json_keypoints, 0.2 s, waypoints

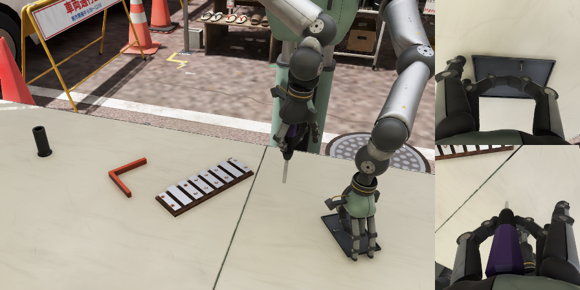R 589 22 215, -6 -6 -100, -81 58 1, 21, tips 0 -22 144, 23 87 142, 0 17 145, -23 78 145. L 669 205 21, 3 -6 -100, -86 -51 1, 0, tips 0 7 128, 23 -78 145, 0 -4 129, -23 -78 145. Base. Camera 1503 81 808, -80 -23 -56, -28 96 1
{"right": {"points": [596.0, 29.3, 334.3, 605.9, 9.5, 214.5, 572.5, 33.6, 214.9], "thumb": [0.0, -21.6, 144.2], "index": [23.0, 86.7, 141.5], "middle": [0.0, 17.3, 144.7], "ring": [-23.0, 77.6, 145.2]}, "left": {"points": [665.7, 212.2, 140.4, 660.7, 199.5, 20.8, 677.9, 209.7, 20.7], "thumb": [0.0, 7.3, 128.0], "index": [23.0, -77.6, 145.1], "middle": [0.0, -3.7, 129.4], "ring": [-23.0, -77.5, 145.1]}, "base": [0.0, 0.0, 0.000]}

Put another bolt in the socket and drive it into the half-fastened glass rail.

{"right": {"points": [595.8, 30.1, 335.8, 599.8, 14.8, 216.1, 578.8, 30.2, 216.3], "thumb": [0.0, 2.3, 134.1], "index": [23.0, 88.7, 139.9], "middle": [0.0, -15.9, 126.7]}, "left": {"points": [665.4, 211.3, 129.1, 660.0, 199.5, 9.4, 677.2, 209.7, 9.3], "thumb": [0.0, 5.4, 127.2], "index": [23.0, -78.0, 145.3], "middle": [0.0, -0.4, 127.5], "ring": [-23.0, -77.2, 145.2]}, "base": [0.1, 0.2, 0.000]}
